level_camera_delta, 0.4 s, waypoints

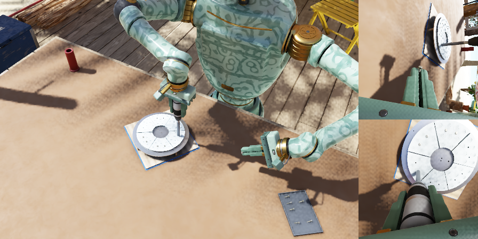R -5 802 752, 1 100 -1, -87 1 50, 33. L 229 882 638, -80 52 30, -27 -76 59, 2. Base. Camera 976, 0 75 66, 100 0 0

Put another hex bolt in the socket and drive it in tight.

R500501500500500500490 L480493519479516523503
